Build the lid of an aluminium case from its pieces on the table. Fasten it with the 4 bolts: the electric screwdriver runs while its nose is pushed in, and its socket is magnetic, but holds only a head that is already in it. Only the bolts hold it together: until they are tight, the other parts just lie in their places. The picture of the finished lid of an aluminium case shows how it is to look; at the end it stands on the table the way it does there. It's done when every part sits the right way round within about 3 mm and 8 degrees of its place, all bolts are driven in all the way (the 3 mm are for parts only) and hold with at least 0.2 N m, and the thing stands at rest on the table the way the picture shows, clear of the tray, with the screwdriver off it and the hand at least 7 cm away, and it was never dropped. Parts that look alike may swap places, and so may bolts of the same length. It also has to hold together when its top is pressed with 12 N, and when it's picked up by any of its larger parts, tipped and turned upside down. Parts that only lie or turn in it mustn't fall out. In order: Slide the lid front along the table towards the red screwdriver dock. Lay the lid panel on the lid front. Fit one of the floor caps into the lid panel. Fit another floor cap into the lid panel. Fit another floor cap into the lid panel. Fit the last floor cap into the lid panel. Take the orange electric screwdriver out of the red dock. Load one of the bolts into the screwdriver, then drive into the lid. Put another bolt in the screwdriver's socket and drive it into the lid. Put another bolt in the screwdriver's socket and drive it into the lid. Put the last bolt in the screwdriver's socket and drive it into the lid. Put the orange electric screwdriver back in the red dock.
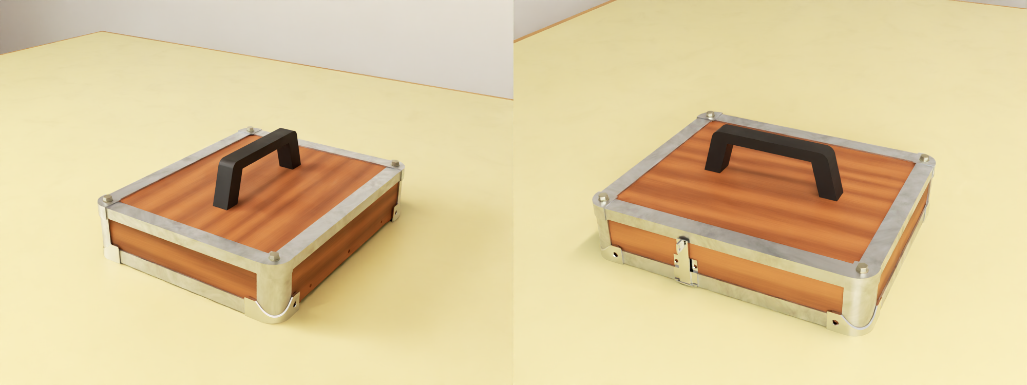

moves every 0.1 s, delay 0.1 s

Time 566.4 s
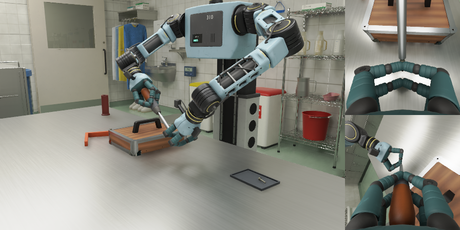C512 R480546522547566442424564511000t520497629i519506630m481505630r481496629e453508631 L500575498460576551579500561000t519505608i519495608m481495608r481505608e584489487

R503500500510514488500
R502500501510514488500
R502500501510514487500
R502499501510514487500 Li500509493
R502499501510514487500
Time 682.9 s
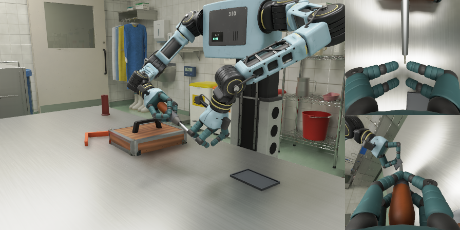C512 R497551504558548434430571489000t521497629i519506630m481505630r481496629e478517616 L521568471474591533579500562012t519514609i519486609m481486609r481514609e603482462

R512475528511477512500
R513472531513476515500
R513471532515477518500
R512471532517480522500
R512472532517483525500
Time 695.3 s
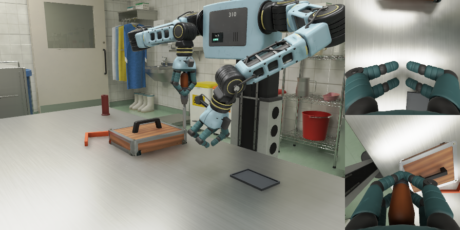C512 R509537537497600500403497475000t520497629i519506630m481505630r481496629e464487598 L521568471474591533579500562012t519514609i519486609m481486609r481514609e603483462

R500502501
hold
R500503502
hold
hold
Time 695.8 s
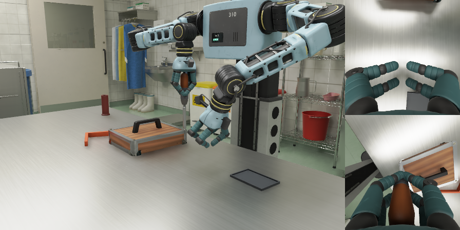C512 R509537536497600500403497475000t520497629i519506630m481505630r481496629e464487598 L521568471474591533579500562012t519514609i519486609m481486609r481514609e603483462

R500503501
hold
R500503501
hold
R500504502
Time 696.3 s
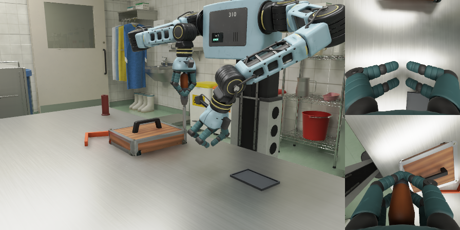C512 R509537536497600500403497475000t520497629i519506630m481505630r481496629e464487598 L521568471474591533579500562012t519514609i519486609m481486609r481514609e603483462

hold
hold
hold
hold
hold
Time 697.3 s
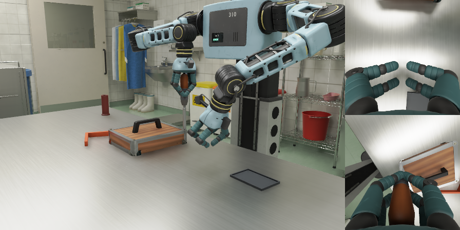C512 R509538536497600500403498475000t520497629i519506630m481505630r481496629e464487598 L521568471474591533579500562012t519514609i519486609m481486609r481514609e603483462

R500503502
hold
R500503502
hold
hold
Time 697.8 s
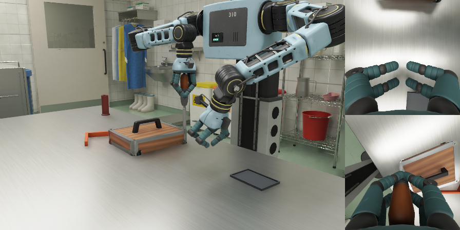C512 R509538536497600500403497475000t520497629i519506630m481505630r481496629e464487598 L521568471474591533579500562012t519514609i519486609m481486609r481514609e603483462

R500504501
hold
hold
hold
hold
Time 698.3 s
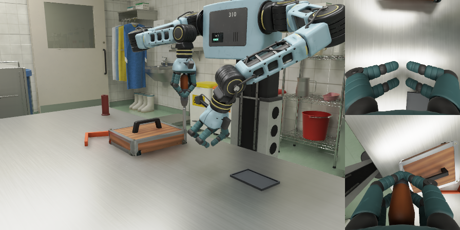C512 R509538536497600500403497475000t520497629i519506630m481505630r481496629e464488598 L521568471474591533579500562012t519514609i519486609m481486609r481514609e603483462

hold
hold
R500504502
hold
hold
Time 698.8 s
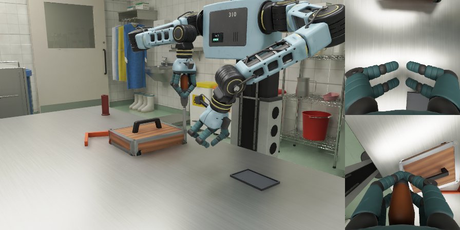C512 R509539536497600500403497475000t520497629i519506630m481505630r481496629e464488598 L521568471474591533579500562012t519514609i519486609m481486609r481514609e603483462

hold
hold
hold
hold
R500504501
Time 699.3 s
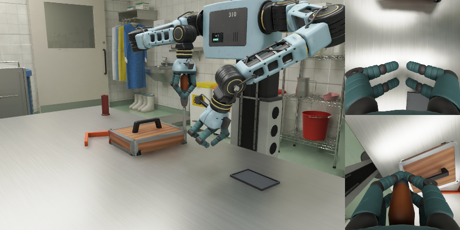C512 R509539536497600500403497475000t520497629i519506630m481505630r481496629e464488598 L521568471474591533579500562012t519514609i519486609m481486609r481514609e603483462

hold
hold
hold
hold
hold
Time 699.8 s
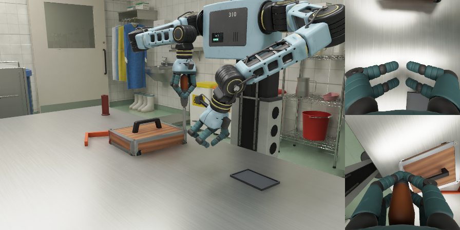C512 R509539536497600500403498474000t521497629i519506630m481506630r481497628e464488598 L521568471474591533579500562012t519514609i519486609m481486609r481514609e603483462

hold
R500504502
hold
hold
hold
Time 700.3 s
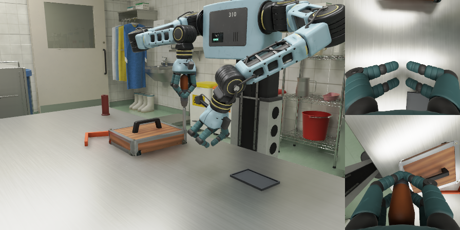C512 R509539537497600500403498475000t521497629i519506630m481506630r481497628e464488598 L521568471474591533579500562012t519514609i519486609m481486609r481514609e603483462

R500503501
hold
R500504501
hold
hold
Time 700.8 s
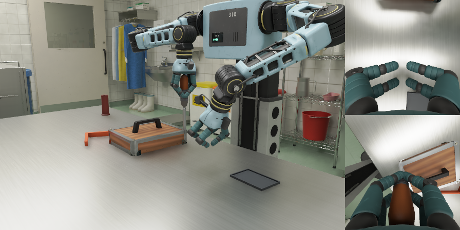C512 R509539536497600500403498475000t521497629i519506630m481506630r481497628e464488598 L521568471474591533579500562012t519514609i519486609m481486609r481514609e603483462

hold
hold
R500503501
hold
hold
R500504501
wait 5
R500503502
hold
hold
R500504501
hold
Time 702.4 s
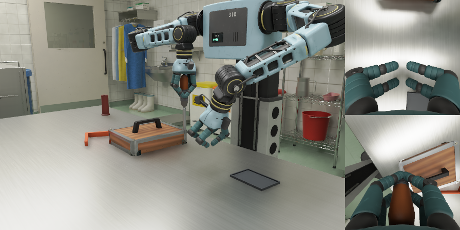C512 R509539536497600500403498475000t521497629i519506630m481506630r481497628e464488598 L521568471474591533579500562012t519514609i519486609m481486609r481514609e603483462

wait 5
Re497481498
hold
R500503501
R500502502
R500500502
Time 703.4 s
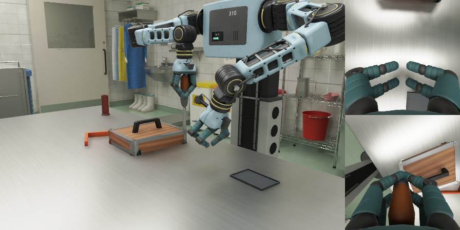C512 R509539536497600500403497475000t521497629i519506630m481506630r481497628e463483598 L521568471474591533579500562012t519514609i519486609m481486609r481514609e603482462

R500499502
R500499501
R500498501
R500498501500499500500
R500499501500497500500
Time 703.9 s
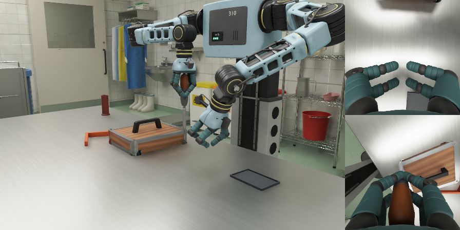C512 R509538536497600500403498475000t521497629i519506630m481506630r481496629e463482598 L521568471474591533579500562012t519514609i519486609m481486609r481514609e603482462

R500499502500496500500
hold
R501499502499500500500
R501499502500504500500
R501498502500505500500
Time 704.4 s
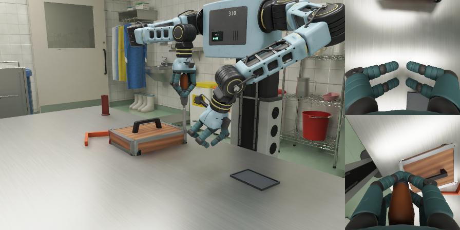C512 R509538537497600500404498471000t521497629i519506630m481506630r481496629e463482598 L521568471474591533579500562012t519514609i519486609m481486609r481514609e603482462

hold
R500498501500500500500
R500497501500496500500
R500497501500495500500
hold
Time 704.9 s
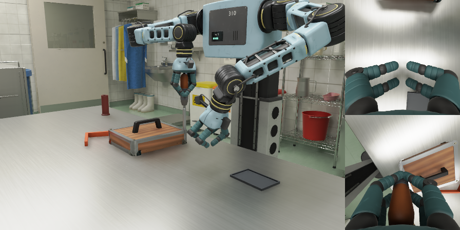C512 R509538537497600500403498474000t521497629i519506630m481506630r481496629e463482598 L521568471474591533579500562012t519514609i519486609m481486609r481514609e603482462

R500497501500500500500
R500498502500504500500
hold
R500499502500503500500
R500499501499500500500
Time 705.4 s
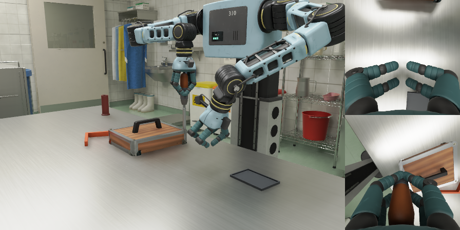C512 R509537537497600500403498475000t521497629i519506630m481506630r481496629e463482598 L521568471474591533579500562012t519514609i519486609m481486609r481514609e603482462

R501498501500497500500
R501498501500496500500
R501498500
R501498501500500500500
R501498501499503500500
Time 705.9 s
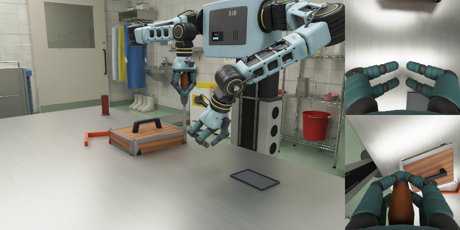C512 R509537536497600500404498472000t521497629i519506630m481506630r481496629e463482597 L521568471474591533579500562012t519514609i519486609m481486609r481514609e603482462

R501498502499504500500
hold
hold
hold
hold
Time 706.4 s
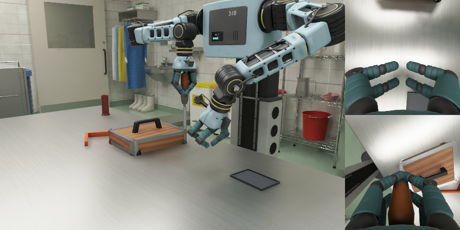C512 R509537536497600500403497475000t521497629i519506630m481506630r481496629e463482598 L521568471474591533579500562012t519514609i519486609m481486609r481514609e603482462

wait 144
R500495501
R499489502
R495485505500501500500
R490484509500502500500
R480485517500504500500
R468486525500506500500
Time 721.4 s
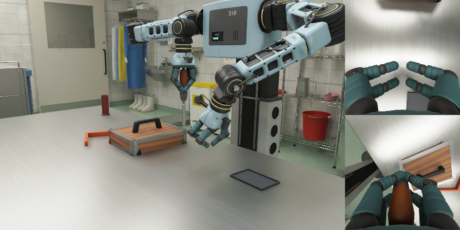C512 R508533537497600500403497476000t521497629i519506630m481506630r481496629e462480599 L521568471474591533579500562012t519514609i519486609m481486609r481514609e603482462

R458486533500508500500
R452486538501509500500
R450486540501509500500
R448486540501509501500
R448485540501509501500
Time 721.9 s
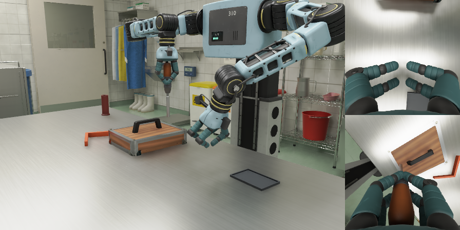C512 R491527550498600500401498487000t521497629i519506630m481506630r481496629e458476620 L521568471474591533579500562012t519514609i519486609m481486609r481514609e603482462

R448484542501510501500
R448483543501510500500
R447484544500510500500
R448486544500510501500
R449490545501510501500
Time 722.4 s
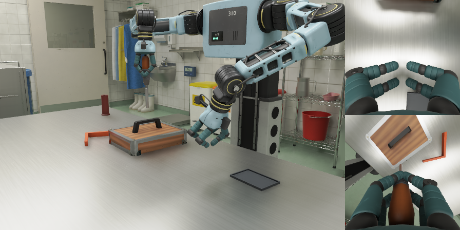C512 R466520570498600500400498502000t521497629i519506630m481506630r481496629e463471649 L521568471474591533579500562012t519514609i519486609m481486609r481514609e603482462

R451491545501510501500
R452491546501510500500
R455490548501510501500
R459491551501510501500
R462492553501510501500
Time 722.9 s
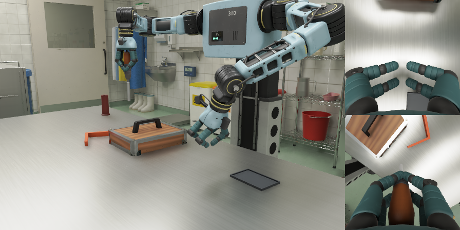C512 R446517589498600501401498517000t521497629i519506630m481506630r481496629e472469663 L521568471474591533579500562012t519514609i519486609m481486609r481514609e603482462

R463492555500510501500
R464493556500510501500
R466494557501509501500
R469496558501509500500e516500515
R470497559501509500500
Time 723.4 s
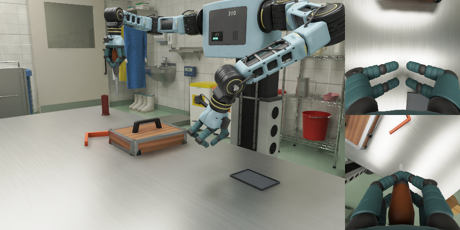C512 R432514610498600501404497529000t521497629i519506630m481506630r481496629e479467671 L521568471474591533579500562012t519514609i519486609m481486609r481514609e603482462

R471498561501510501500
R472500562501510501500
R474501563501510501500
R476501563501510501500
R476500563501509501500e504502503
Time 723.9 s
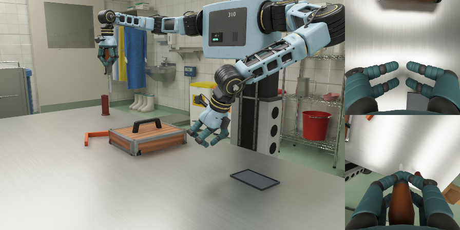C512 R418514639498600502410498544000t521497629i519506630m481506630r481496629e486466677 L521568471474591533579500562012t519514609i519486609m481486609r481514609e603483462

R475501564501509501500 Le498497500
R474501563501509501500e494504496
R475501561501510501500
R480507549501508501500
R487514532501505501500
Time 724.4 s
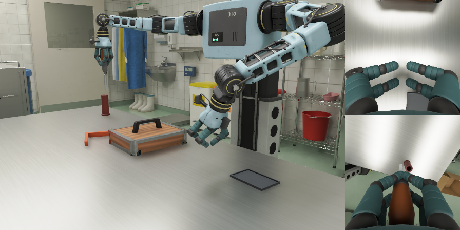C512 R408515663498600502416498555000t521497629i519506630m481506630r481496629e485467676 L521568471474591533579500562012t519514609i519486609m481486609r481514609e603482462

R494515516
R499510506
hold
hold
R501498500
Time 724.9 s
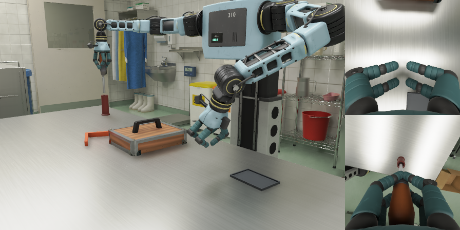C512 R404520672498600502419497558000t521497629i519506630m481506630r481496629e483468675 L521568471474591533579500562012t519514609i519486609m481486609r481514609e603482462

hold
hold
hold
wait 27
R502502500
R501510501
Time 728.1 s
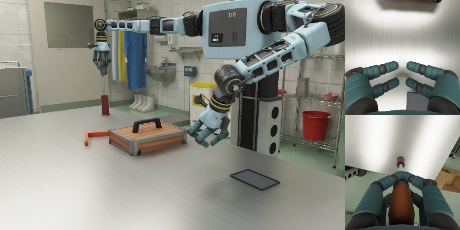C512 R404520672498600503419497558000t521497629i519506630m481506630r481496629e483468675 L521568471474591533579500562012t519514609i519486609m481486609r481514609e603482462

R501520501
R500530501
R500537500
R500542500
R501541500
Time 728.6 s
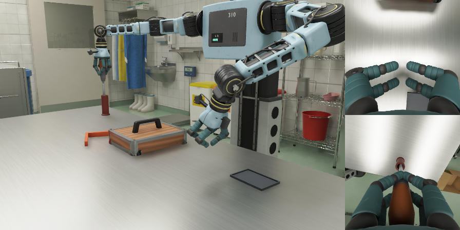C512 R404532672498600503419497558000t521497629i519506630m481506630r481496629e481469673 L521568471474591533579500562012t519514609i519486609m481486609r481514609e603483462

R502534500
R503525499
R504517499
R504513500
R503510500
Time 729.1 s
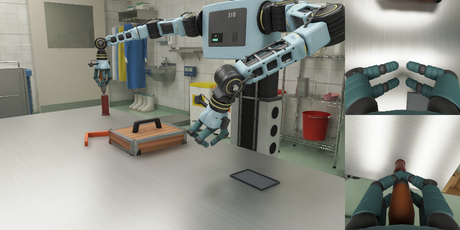C512 R404546672498600503419497558000t521497629i519506630m481506630r481496629e480471672 L521568471474591533579500562012t519514609i519486609m481486609r481514609e603482462

R502509500
R502509499
R502507499
hold
hold
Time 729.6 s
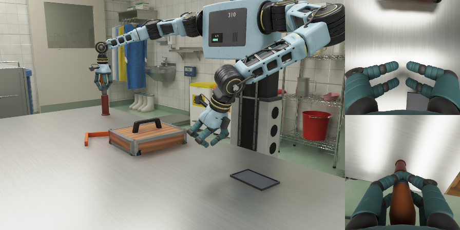C512 R404550672498600503419497558000t521497629i519506630m481506630r481496629e479472671 L521568471474591533579500562012t519514609i519486609m481486609r481514609e603482462

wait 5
R500500499
R500502499
R500503500500501500500
R500504499500504500500
R500505499500508500500t498521487i500468477m500468477r500528479
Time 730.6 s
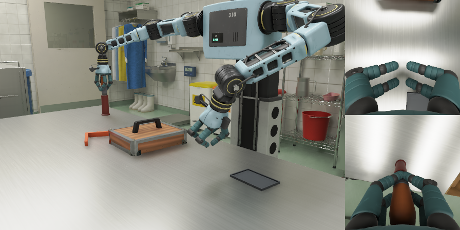C512 R404550672498600503419497559000t521497629i519506630m481506630r481496629e479472671 L521568471474591533579500562012t519514609i519486609m481486609r481514609e603483462

R500505500500513501500t499513492i500478486m500478486r500519488
R501505500500517501500t499499499i500496497m500496497r500501499
R501505501499519500500t499491502i500507501m500506501r500490503
R501505501499521500500t498490502i500510502m500508501r500487503
R501505500500521500500t498490502i500512502r500484504
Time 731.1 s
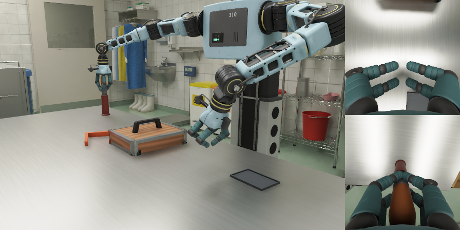C512 R405551672498600503433496574000t521493629i519507629m481511631r481498627e479472671 L521568471474591533579500562012t519514609i519486609m481486609r481514609e603483462

R501505499500521500500t498489502i500512502m500505500r500480505
R502505498500521500500t498489502i500505500r500478505
R502505498499521499500t498488502i500503500m500504500r500473505
R502505497499521499500t498489502r500472505
R501504498499521500500t498491501i500502500m500504500r500473503
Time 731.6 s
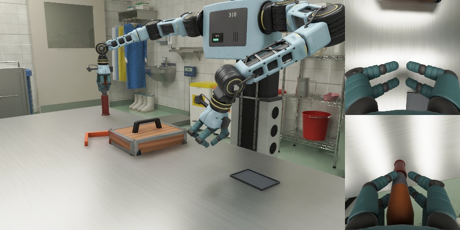C512 R405551673499600504459496591023t519479631i519519631m481518631r481482631e478472671 L521568471474591533579500562012t519514609i519486609m481486609r481514609e603483462

R501504500500521500500t499500500r500496500
R501504501500519500500t500503499r500508499
R501504501500513499500t501505499r500512499
hold
hold
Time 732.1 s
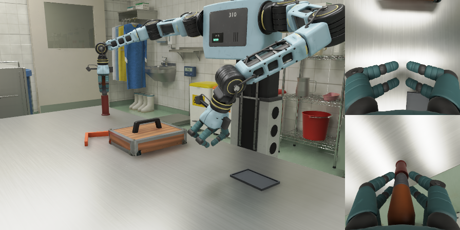C512 R405551672500600503482497598026t518478631i519520631m481521631r481475631e478472671 L521568471474591533579500562012t519514609i519486609m481486609r481514609e603483462

hold
hold
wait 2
R501503501t500491500i500509500m500508500r500492500
R501500501t500488500i500513500m500512500r500488500
R501496501i500511500
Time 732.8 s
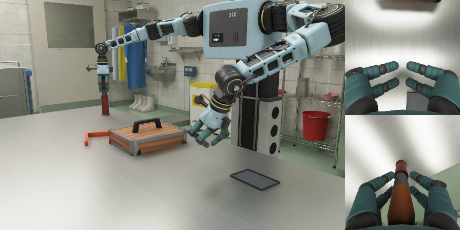C512 R405551672500600503484497599038t519472631i519527631m481527631r481473631e478472671 L521568471474591533579500562012t519514609i519486609m481486609r481514609e603483462

R500492501
R501487501
R502482500
R502476500
R502467498
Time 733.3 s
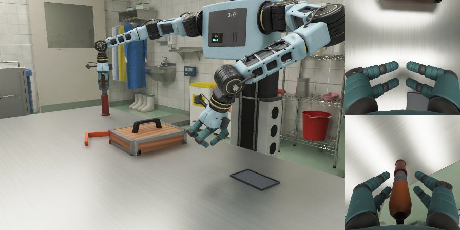C512 R405545673500600503484497599049t519467631i519533631m481533631r481467631e480471672 L521568471474591533579500562012t519514609i519486609m481486609r481514609e603482462

R502459498
R502454498
R501453499
R501460500
R501469500500500500500
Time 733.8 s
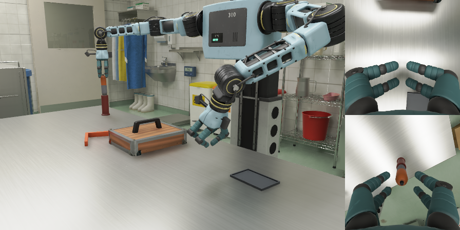C512 R405527672500600503484497599049t519467631i519533631m481533631r481467631e482468674 L521568471474591533579500562012t519514609i519486609m481486609r481514609e603482462

R501482500
hold
hold
hold
hold
